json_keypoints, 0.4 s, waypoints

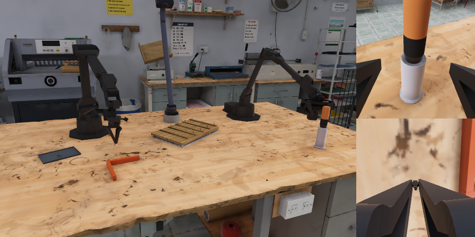R 386 -377 826, 18 -2 -98, 98 4 18, 6. L 548 559 897, 77 -54 -34, -58 -82 1, 63. Camera 1417 -471 1230, -90 33 -29, 34 94 1
{"right": {"points": [364.7, -375.5, 943.9, 373.1, -377.8, 823.5, 398.7, -376.7, 828.1]}, "left": {"points": [455.6, 623.8, 938.0, 523.6, 524.7, 897.3, 571.5, 592.4, 896.8]}}

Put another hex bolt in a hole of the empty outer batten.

{"right": {"points": [318.1, -273.9, 949.6, 320.5, -233.9, 836.1, 340.1, -231.4, 839.1]}, "left": {"points": [455.6, 623.8, 938.2, 523.6, 524.6, 897.4, 571.5, 592.3, 897.1]}}
